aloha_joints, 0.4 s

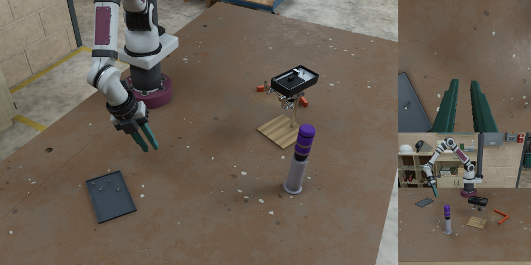R joints 64 34 107 7 59 -39, 222 -292 97, 22 26 -94, 82 48 32, 17. Camera 682 -855 767, -37 66 -66, 87 49 1
[1.124, 0.589, 1.864, 0.127, 1.032, -0.675, 0.22]

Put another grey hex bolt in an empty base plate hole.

[1.190, 0.662, 1.844, -0.083, 0.775, -0.658, 0.22]
